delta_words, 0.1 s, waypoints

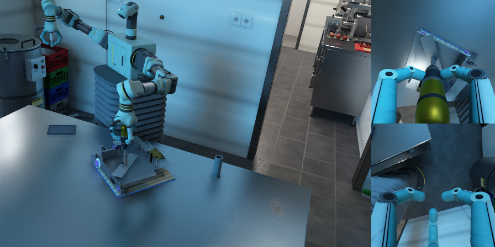R -753 677 2192, 1 100 0, -33 0 94, 36, tips 0 -26 133, 23 13 133, -22 13 133. L -174 809 1357, 0 100 -2, -100 0 2, 28, tips 0 22 131, 19 -13 129, -20 -7 128. Base. Camera 1025, 5 46 89, 99 -11 0

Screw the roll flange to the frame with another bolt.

R right 1 near 2 tipaway 0 open 1t500499500i501500500m501499499 L right 3 down 17 tipaway 1 close 15t500484491i478514486m520507488 B500501499
